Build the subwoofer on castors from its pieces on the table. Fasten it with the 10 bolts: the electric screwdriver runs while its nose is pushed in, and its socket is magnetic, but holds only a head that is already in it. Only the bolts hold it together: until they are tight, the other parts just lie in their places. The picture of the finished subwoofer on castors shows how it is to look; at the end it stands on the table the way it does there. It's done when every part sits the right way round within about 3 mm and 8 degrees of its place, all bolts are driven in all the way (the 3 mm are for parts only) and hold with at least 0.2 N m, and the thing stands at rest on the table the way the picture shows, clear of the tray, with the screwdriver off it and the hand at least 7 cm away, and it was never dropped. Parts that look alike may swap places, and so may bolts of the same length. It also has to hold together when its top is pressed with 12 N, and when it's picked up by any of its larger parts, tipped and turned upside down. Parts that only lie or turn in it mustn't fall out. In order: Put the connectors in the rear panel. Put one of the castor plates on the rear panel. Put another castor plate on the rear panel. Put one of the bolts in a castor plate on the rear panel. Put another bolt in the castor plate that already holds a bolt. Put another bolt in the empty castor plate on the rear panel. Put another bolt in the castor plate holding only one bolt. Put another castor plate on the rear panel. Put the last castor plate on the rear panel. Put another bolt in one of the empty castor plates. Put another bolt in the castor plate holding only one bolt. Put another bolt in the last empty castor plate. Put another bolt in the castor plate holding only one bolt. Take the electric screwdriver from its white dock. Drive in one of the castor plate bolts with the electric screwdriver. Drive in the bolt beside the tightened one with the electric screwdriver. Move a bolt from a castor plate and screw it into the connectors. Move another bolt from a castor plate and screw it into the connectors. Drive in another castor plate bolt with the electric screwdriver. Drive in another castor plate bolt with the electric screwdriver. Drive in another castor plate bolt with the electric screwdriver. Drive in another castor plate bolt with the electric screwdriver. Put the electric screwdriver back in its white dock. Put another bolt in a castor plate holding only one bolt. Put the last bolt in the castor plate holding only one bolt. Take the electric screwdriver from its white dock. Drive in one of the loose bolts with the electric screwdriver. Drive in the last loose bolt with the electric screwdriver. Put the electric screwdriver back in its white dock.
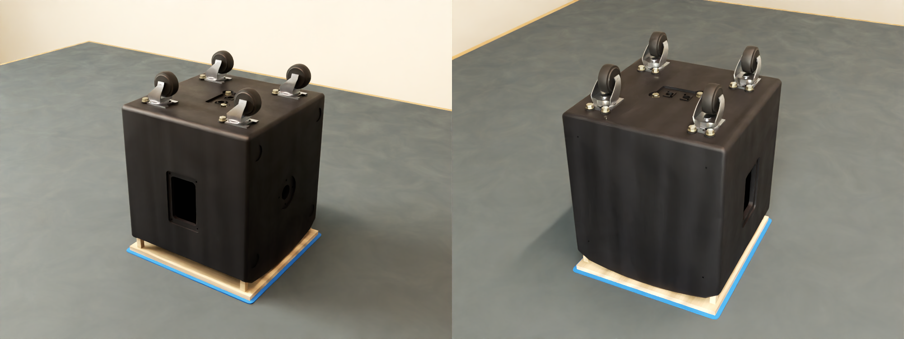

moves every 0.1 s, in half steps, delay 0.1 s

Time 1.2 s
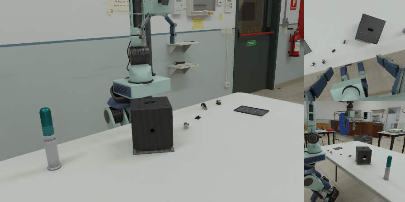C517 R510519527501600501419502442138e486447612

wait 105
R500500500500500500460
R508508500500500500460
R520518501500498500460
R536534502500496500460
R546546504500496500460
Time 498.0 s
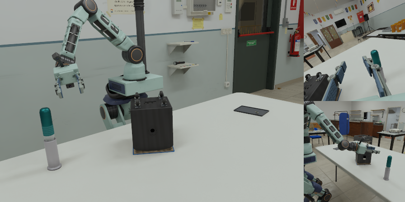C517 R428550474531527409405514472060e423471602

R493498484522528499500
R493500484524528499500
R491502482524528499500
R493502482524528501500
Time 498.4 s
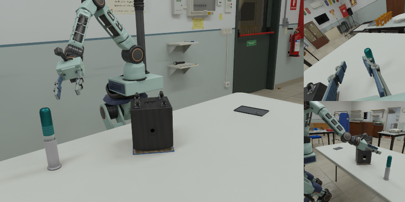C517 R426550471514540410402518493060e431466602

R491504484524528501500
R493504484522528499500
R493504484522528499500
R493504482524528501500
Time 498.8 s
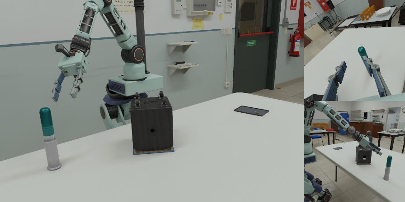C517 R424552468496555417403518516060e441462598

R493506482524528501500
R493510484524528499500
R493510482524528499500
R491512482522528501500e529522450
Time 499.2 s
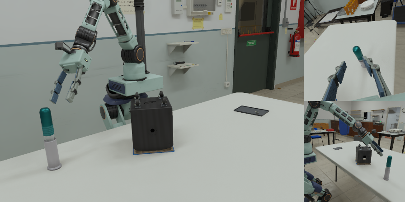C517 R422554464479571433410512541060e450464589

R491514480522526501500
R493516478522526501500
R489520477520526501500
R489524479514520501500
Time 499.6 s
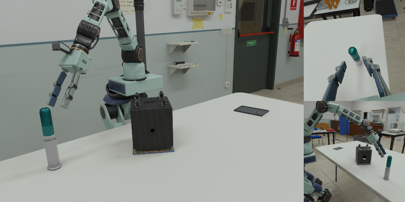C517 R421557460469580449418505558060e453470580

R485526483508510500500
R487520487
R494510494
R500502498
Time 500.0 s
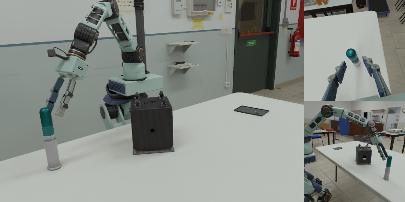C517 R418562457465583456422501563060e453478571

hold
hold
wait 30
R498502498
R496510494
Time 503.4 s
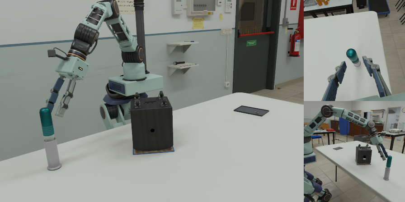C517 R418562456465583455422501563060e453478571

R491522488
R487534483
R485540479
R485536479
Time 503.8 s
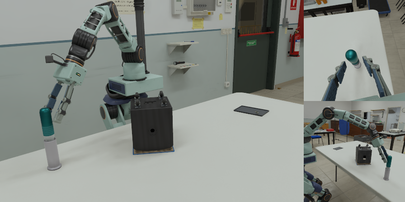C517 R416568453465583456422501563060e451483567

R487532483
R489524489
R491516490
R496508496
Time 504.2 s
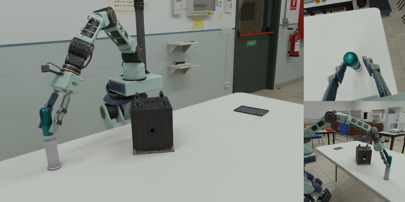C517 R413574450465583456422501563060e450488564

R500502498
hold
hold
hold
R500500500498500500460
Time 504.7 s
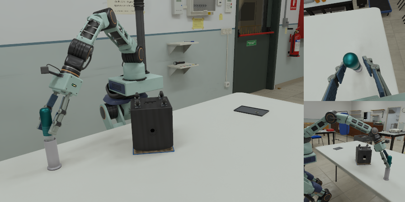C517 R413574450465583455422501563060e450489564

R500500500498500500460
R500500500500500500460
R500500500500500500460
R500500500500500500490
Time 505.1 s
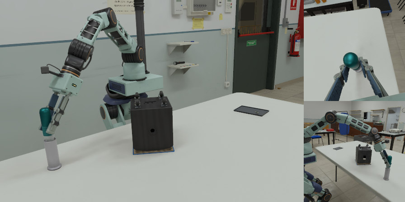C517 R413574450465582455422502563035e450488564

R500500500500500500490
R500500500500500500490
hold
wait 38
R500484502e508494502
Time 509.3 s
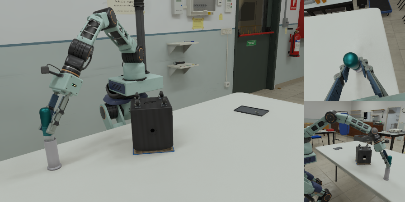C517 R413574450465582455422502563035e450488564

R502462502
R500434500
R498418500
R498404500
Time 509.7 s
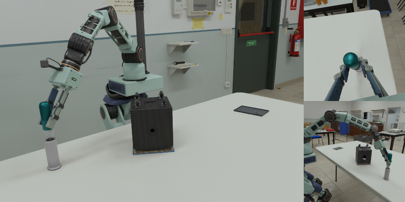C517 R413565450465582455422502563035e451485566

R502394502
R502392502
R502392500
R524404507
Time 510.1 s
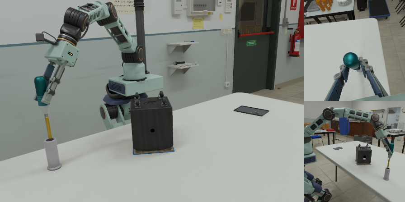C517 R413546450466582455422502563035e451482569

R555422515
R581446524500500502500
R598462531
R602474531
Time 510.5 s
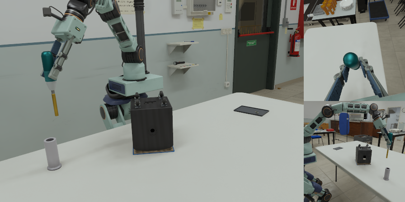C517 R426528454465582455422502563035e458474574

R602478531
R600480529504498500500
R598480531504496500500
R600480531504496500500
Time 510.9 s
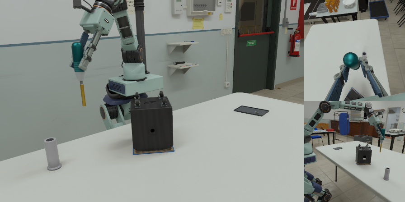C517 R446524460465582455422501563035e464469579

R600480533
R598482531502498500500
R598484531
R598486533
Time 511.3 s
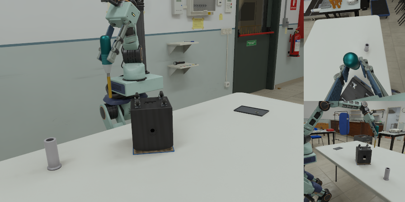C517 R470520468466583456420499561035e474464584

R602488533500502500500
R600496535
R598504535498502500500
R588510534
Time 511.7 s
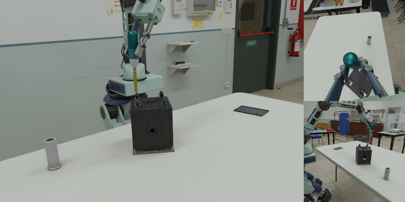C517 R492518475465583456421499561035e482463586

R582512530498502498500
R567518523
R555520513500502498500
R538522506
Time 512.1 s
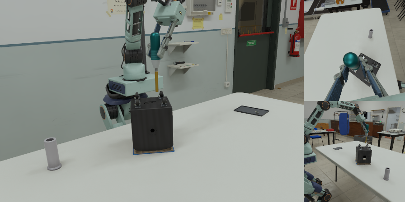C517 R508522481465582455422501563035e488464586

R522522499
R508514498
hold
hold
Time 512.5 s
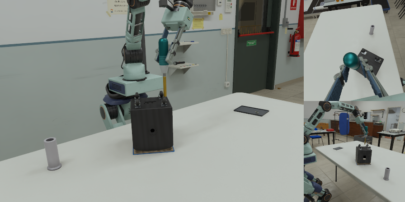C517 R512526481465583456422501563035e489465584

hold
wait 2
R500498502498500500500
hold
hold
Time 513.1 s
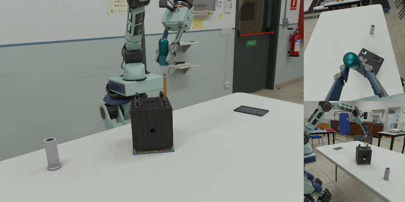C517 R512526481465582455422502563035e489465585

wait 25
R500498500
R500500496
R500502492500500502500
R502504492
